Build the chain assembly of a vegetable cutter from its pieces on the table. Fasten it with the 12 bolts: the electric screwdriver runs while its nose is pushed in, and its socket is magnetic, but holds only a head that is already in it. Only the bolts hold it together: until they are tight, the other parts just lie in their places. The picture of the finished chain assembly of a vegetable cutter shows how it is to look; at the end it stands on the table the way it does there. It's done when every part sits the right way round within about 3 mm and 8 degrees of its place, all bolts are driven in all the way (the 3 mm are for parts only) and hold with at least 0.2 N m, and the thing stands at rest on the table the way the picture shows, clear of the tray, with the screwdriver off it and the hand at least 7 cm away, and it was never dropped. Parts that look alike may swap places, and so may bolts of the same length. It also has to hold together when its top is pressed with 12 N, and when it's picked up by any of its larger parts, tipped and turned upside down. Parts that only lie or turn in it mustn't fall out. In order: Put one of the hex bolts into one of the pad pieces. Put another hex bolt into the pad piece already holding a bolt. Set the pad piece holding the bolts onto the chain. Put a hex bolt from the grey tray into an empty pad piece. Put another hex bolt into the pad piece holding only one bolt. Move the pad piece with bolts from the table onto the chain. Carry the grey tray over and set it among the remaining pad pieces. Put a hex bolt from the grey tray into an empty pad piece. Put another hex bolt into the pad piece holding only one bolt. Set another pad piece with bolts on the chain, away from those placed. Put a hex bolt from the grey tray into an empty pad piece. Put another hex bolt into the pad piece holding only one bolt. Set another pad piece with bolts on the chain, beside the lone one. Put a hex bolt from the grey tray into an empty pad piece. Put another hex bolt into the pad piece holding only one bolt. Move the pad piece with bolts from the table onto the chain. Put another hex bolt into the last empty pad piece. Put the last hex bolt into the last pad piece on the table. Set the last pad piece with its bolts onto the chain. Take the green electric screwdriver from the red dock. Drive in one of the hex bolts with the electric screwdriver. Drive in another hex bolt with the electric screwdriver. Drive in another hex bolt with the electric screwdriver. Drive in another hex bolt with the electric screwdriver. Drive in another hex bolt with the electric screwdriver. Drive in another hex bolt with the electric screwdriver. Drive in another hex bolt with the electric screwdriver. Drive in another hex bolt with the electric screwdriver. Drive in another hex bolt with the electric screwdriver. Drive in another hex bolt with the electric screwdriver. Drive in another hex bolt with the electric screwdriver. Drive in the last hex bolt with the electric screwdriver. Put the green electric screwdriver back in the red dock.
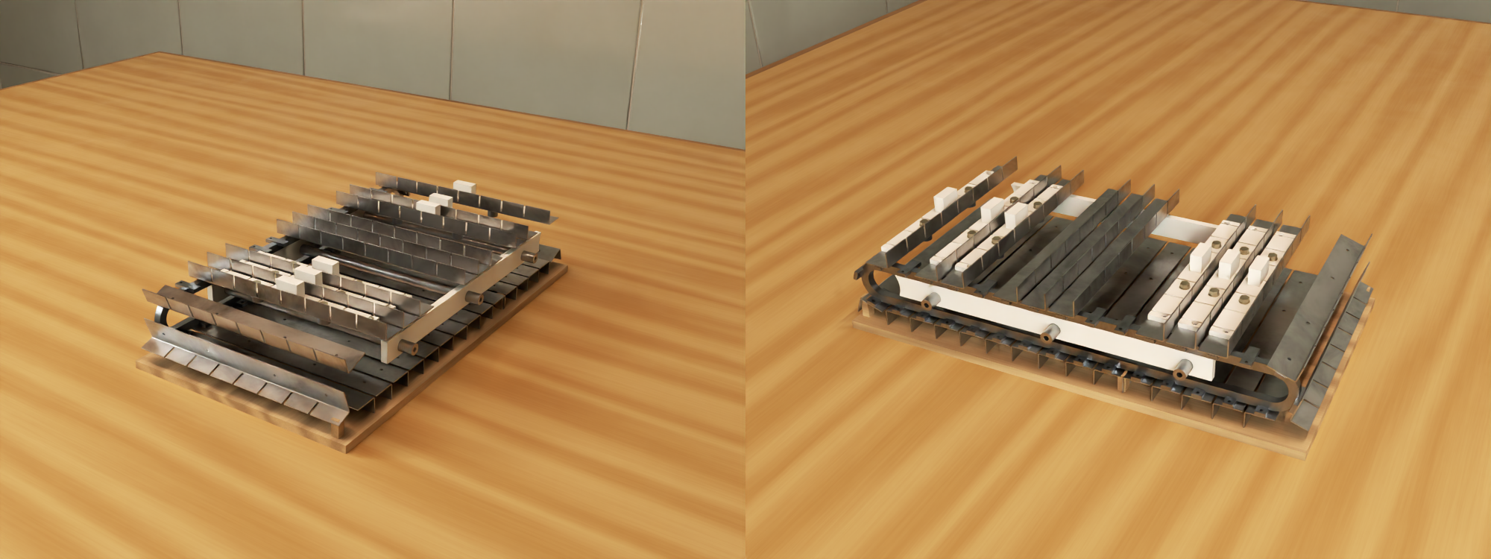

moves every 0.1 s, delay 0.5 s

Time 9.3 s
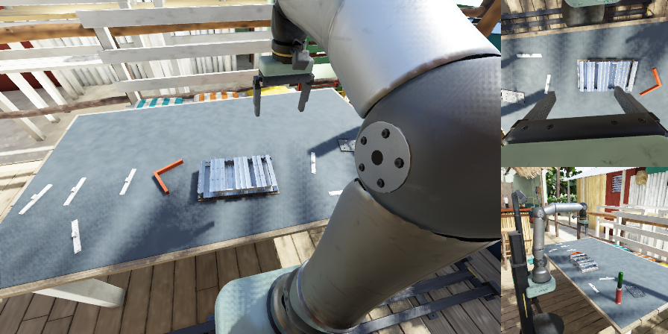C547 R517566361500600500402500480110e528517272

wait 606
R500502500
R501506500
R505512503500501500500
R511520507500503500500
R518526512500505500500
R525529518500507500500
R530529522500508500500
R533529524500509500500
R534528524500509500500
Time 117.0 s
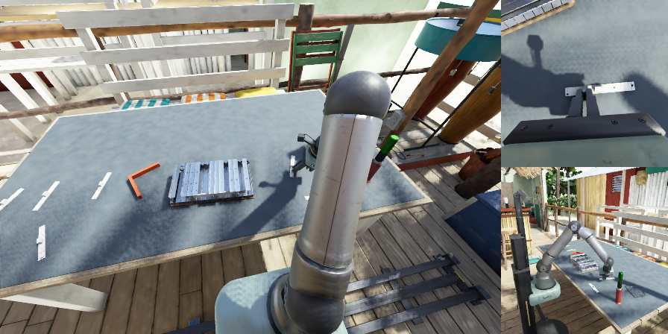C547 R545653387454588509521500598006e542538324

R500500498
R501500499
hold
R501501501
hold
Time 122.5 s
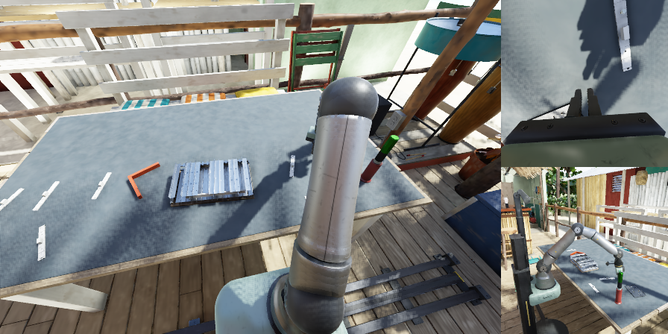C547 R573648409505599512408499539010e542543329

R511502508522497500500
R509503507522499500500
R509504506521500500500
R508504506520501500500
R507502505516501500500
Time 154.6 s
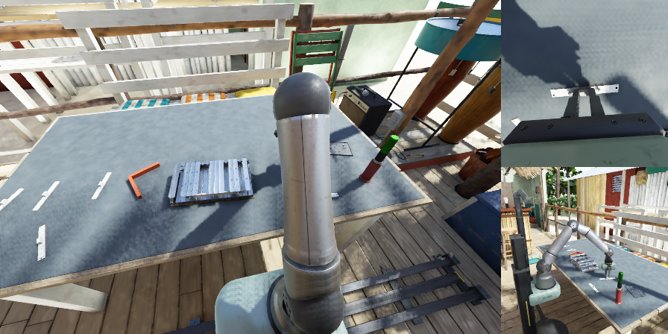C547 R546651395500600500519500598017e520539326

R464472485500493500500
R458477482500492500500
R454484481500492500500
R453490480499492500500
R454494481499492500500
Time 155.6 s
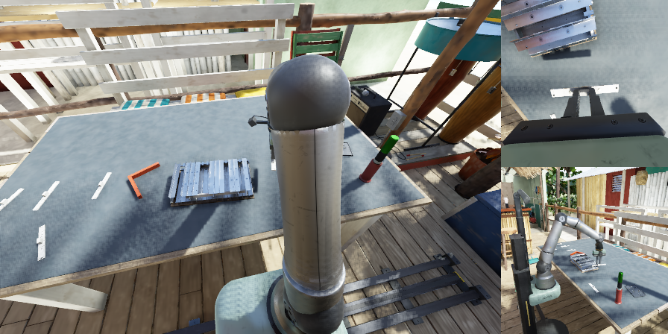C547 R518629384500600500503500600017e514526304

R492510497
R497508500
hold
hold
hold
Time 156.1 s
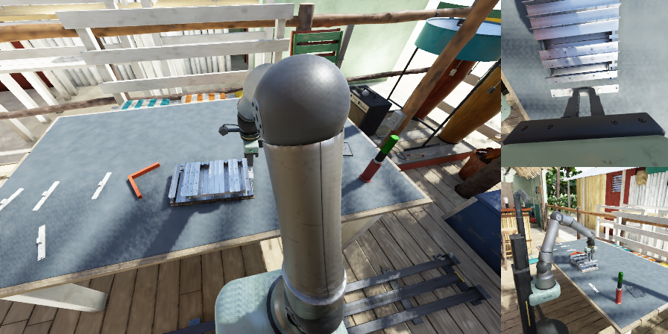C547 R496629374500600500490500599017e511524297

hold
hold
hold
hold
hold
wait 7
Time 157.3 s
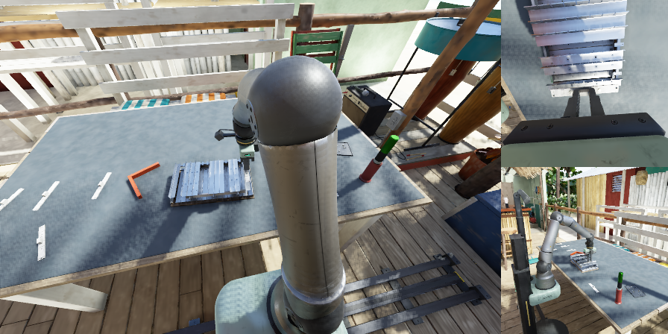C547 R494632373500600501488499599017e509525297

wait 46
R500502499
R499504499
R499505499500499500500
R500506500
R500505500
R500505500
R500504500
R500504500
R500504500
R500505500
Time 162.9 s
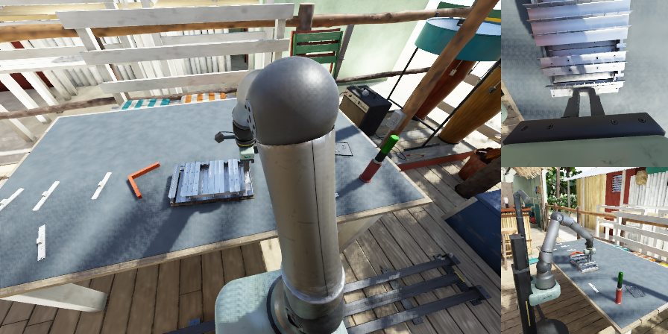C547 R493635373500600501487499599017e509525298

R500504500
R500503500
R500503500
R500503500
R500503500
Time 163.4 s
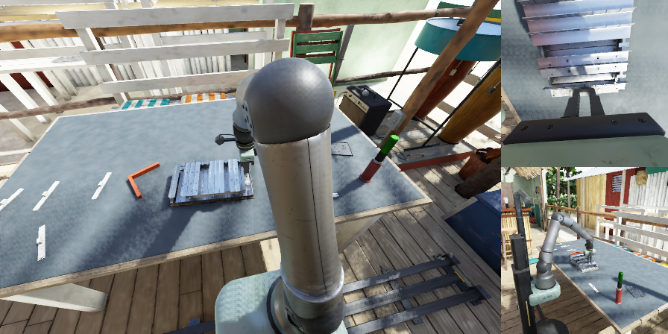C547 R493637373500600501487499599017e508526299

R500503500
R500504500
hold
R500500500
hold
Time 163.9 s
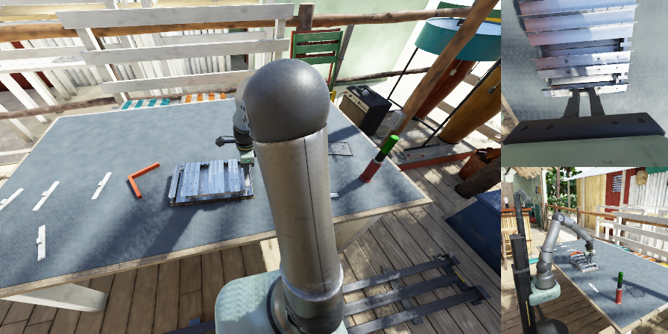C547 R493639373500600501487499599017e508526300

hold
hold
hold
hold
hold
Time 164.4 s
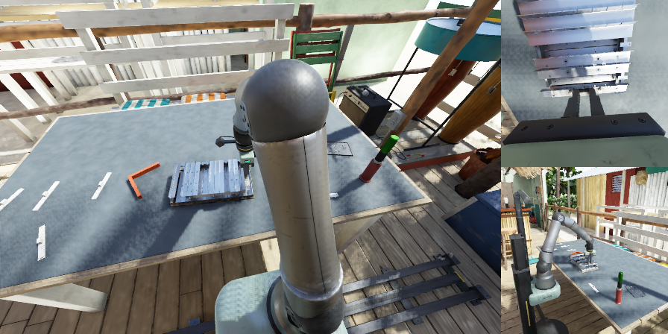C547 R493639373500600501487499599017e507527300

hold
hold
hold
hold
hold
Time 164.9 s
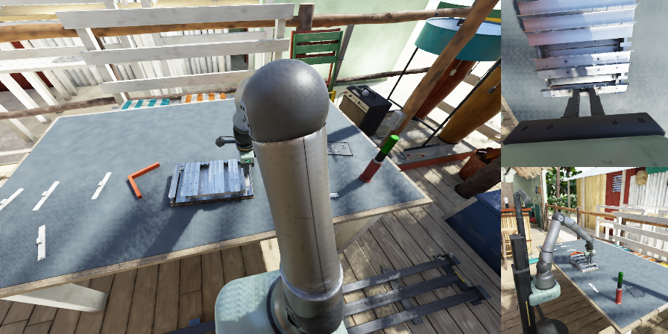C547 R493639373500600501487499599017e507527300

hold
hold
hold
hold
hold
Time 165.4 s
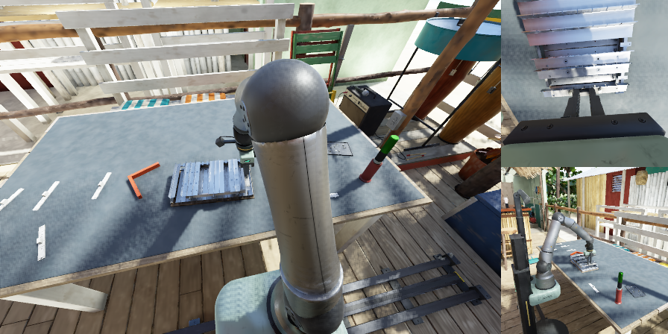C547 R493639373500600501487499599017e507527300

hold
hold
hold
hold
hold
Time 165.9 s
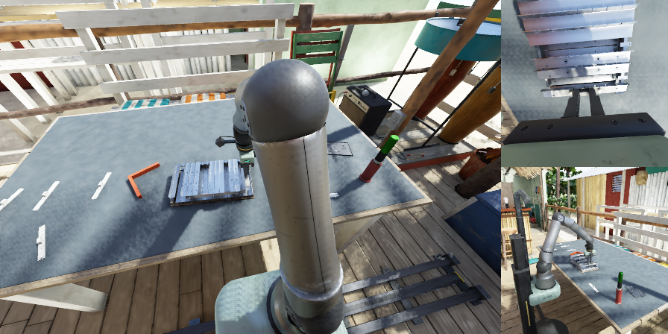C547 R493639373500600501487499599017e507527300

hold
hold
hold
hold
hold
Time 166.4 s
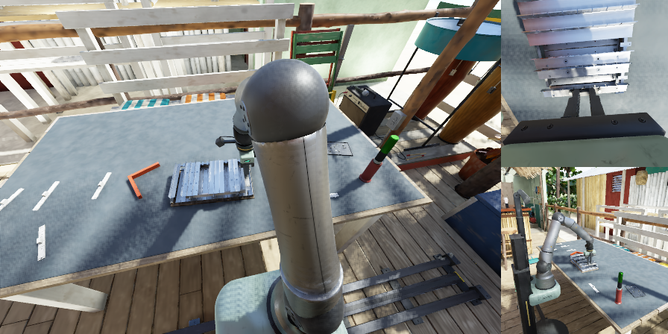C547 R493639373500600501487499599017e507527300

hold
hold
hold
hold
hold
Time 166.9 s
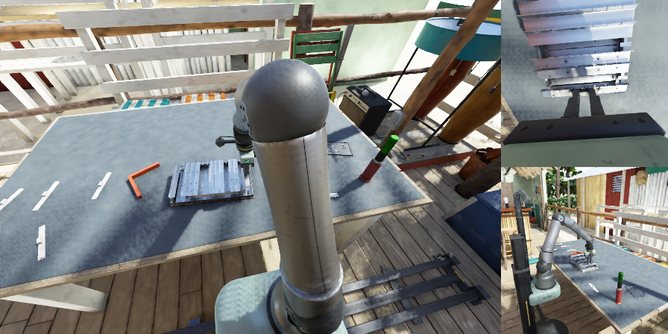C547 R493639373500600501487499599017e507527300

hold
hold
hold
hold
hold
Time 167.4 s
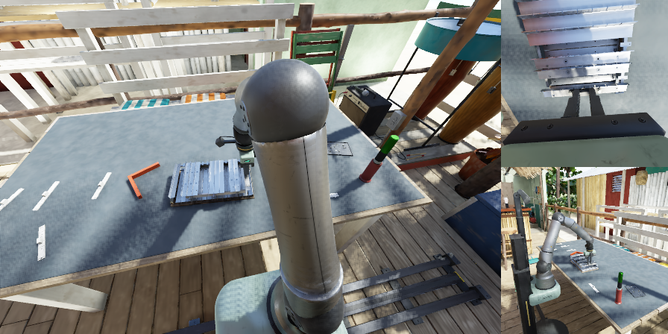C547 R493639373500600501487499599017e507527300

hold
hold
hold
hold
hold
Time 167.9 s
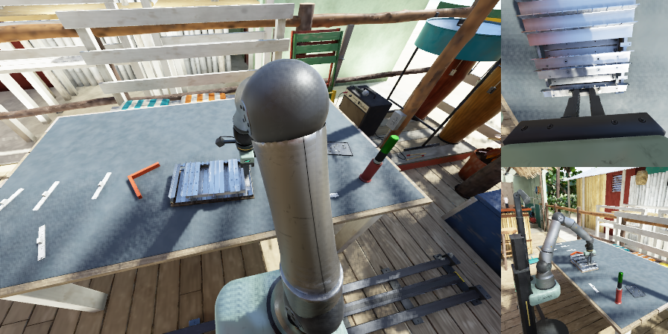C547 R493639373500600501487499599017e507527300

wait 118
R500500499500500500514
R500500499500500500507
hold
hold
R500498500
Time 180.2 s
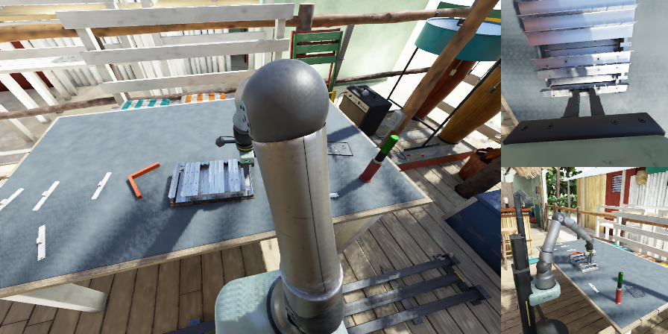C547 R493639373500600501487499599017e507527300

R500494500
R501490501
R503488502500500499500
R510490505500500497494
R520495510501499494500
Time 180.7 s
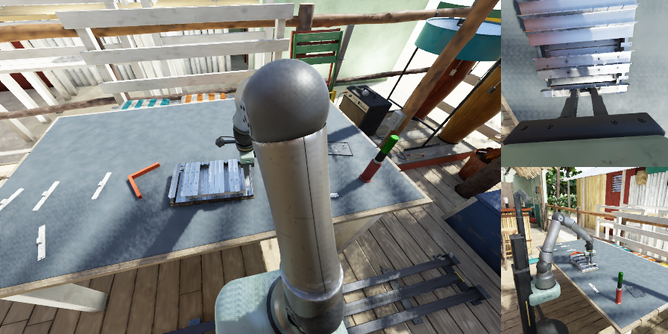C547 R493639373500600501487499599024e508526300

R531499515501497493494
R540500519501496493500
R545500521501496493500
R545501520501495493500
R545502521502495493500
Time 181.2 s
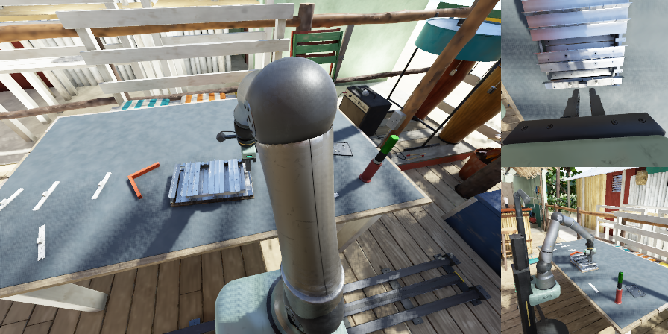C547 R498634375505600501486499599018e509526299

R546503521502495494500
R545503522501495494503
R546502522501495494500
R545502522502494495496
R546502522502494495500
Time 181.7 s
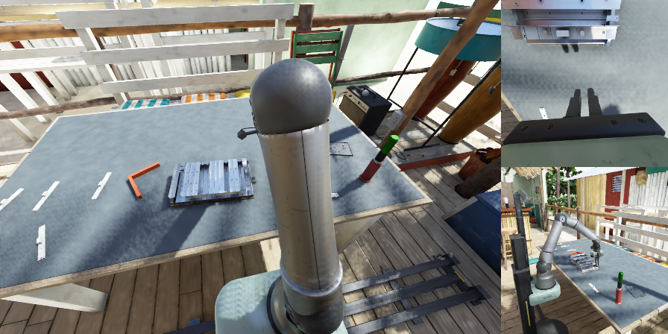C547 R519634385516599504479500598012e510528305

R547502522502495495500
R547501521502495495500
R547501521503495494500
R546503521503495494500
R546504521503494494500
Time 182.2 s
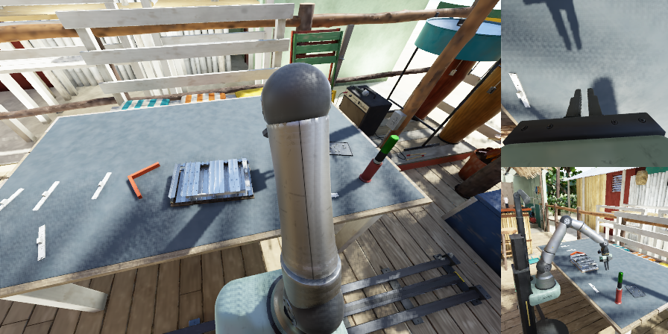C547 R547636399526596509467500595011e515533317

R546504521503495494500
R545504521503495494500
R545504521504495493500
R544505520505496491500
R541508519506498489500
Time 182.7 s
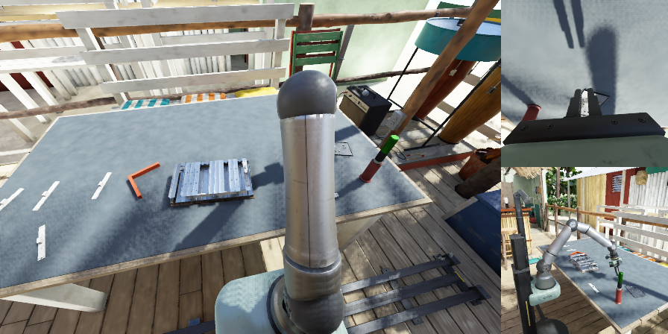C547 R573637410535592516458500591011e523540326

R538511518508499487500
R535514517509499484500
R530515515509500485500
R525516513508500488500
R518513509506500491500
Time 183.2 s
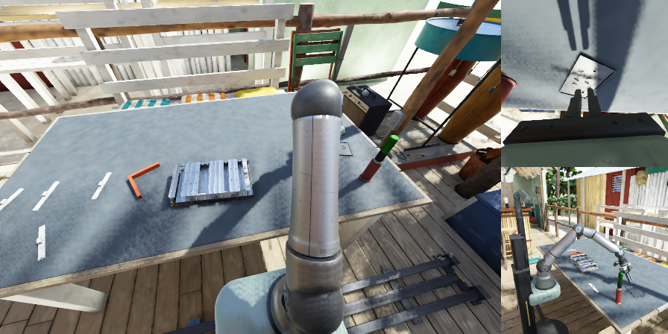C547 R598640422547584526452500588011e531549336

R509511506503500494500
R504507503
R501504501501500499500
hold
hold
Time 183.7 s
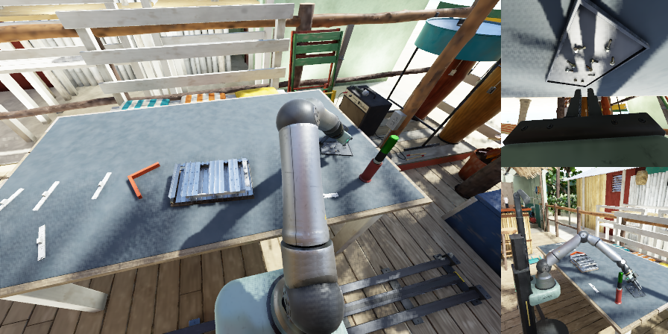C547 R614648429565567537451500587011e524564347

hold
hold
hold
hold
hold
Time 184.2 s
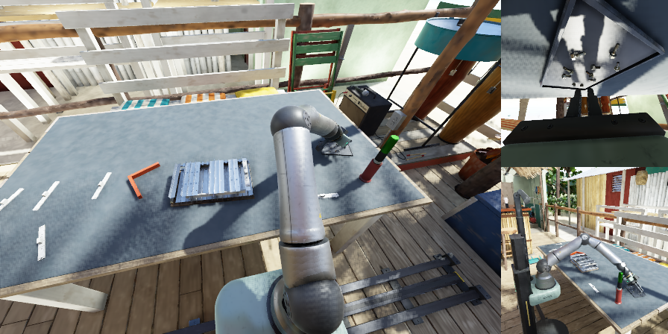C547 R615650430567564538451499587011e523568349

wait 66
R500501499
R501503498
R501504498
R501504499
R501504499
R500503499
R500502500
R500503500
hold
hold
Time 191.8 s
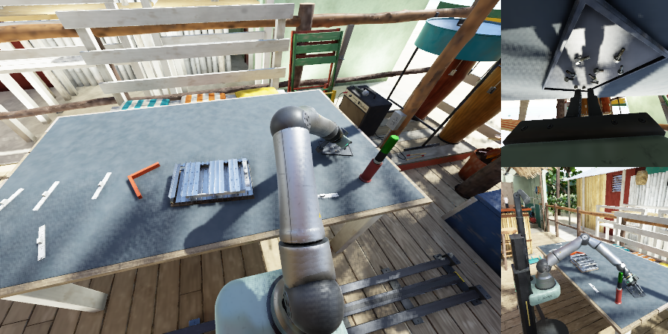C547 R615651429567564538451499587011e523568350

hold
hold
hold
hold
hold
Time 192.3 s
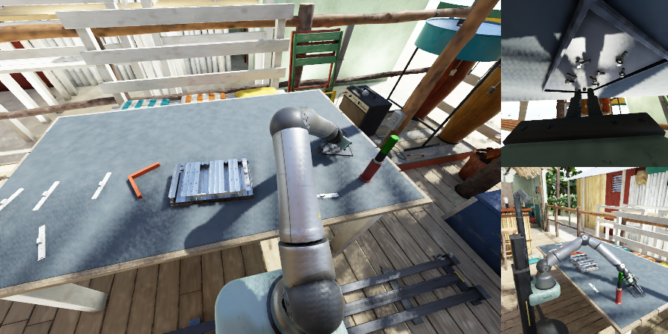C547 R616652429567564538451499587011e522569350

hold
hold
hold
hold
hold
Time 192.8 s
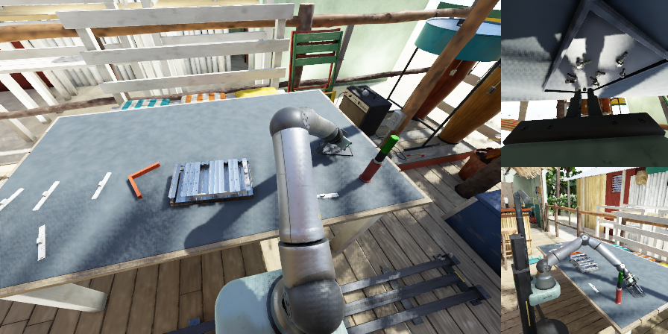C547 R616652429567564538451500587011e522569350

hold
hold
hold
hold
hold
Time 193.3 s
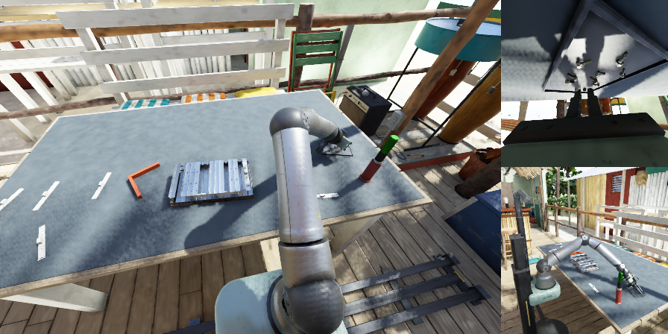C547 R616652429567564538451500587011e522569350

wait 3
R500501501
R499500500
R497500499
R496500498
hold
R499502500
hold
hold
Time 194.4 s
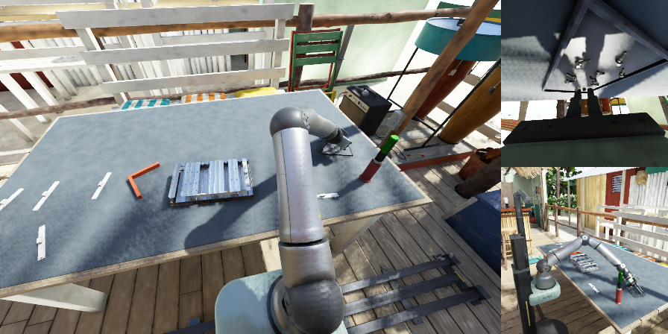C547 R615652429567564538451500587011e522569350

R499502500
hold
hold
hold
hold
hold
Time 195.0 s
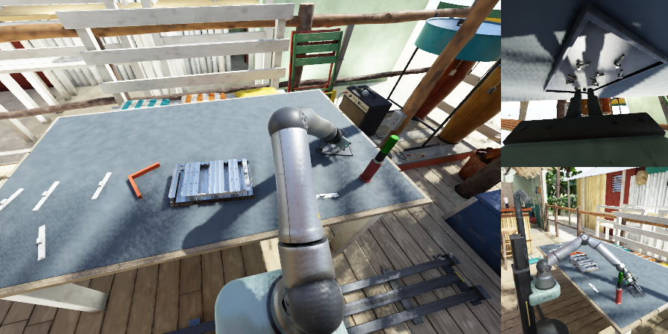C547 R614652429567564538451500587011e521568350

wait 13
R500500501
R499500500
R498500499
hold
R500501500
R500502500
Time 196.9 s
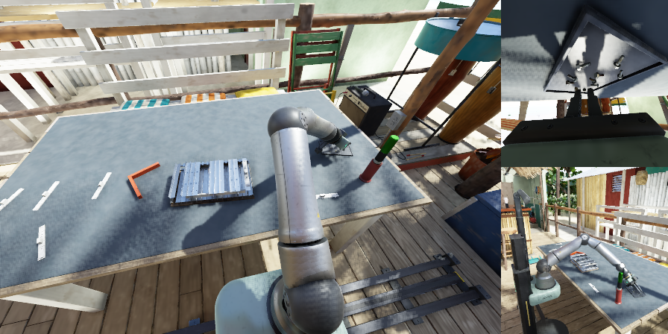C547 R614652429567564538451500587011e521568350

hold
R500502499
hold
hold
hold
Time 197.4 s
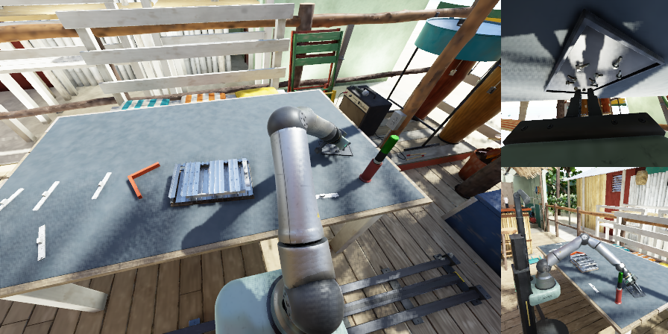C547 R614652428567564538451499587011e521568349

hold
hold
hold
hold
hold
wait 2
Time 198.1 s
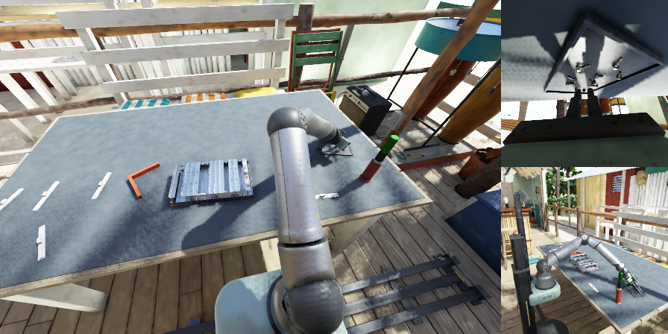C547 R614652428567564538451499587011e521568349

hold
hold
hold
hold
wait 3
R500502500500501500497
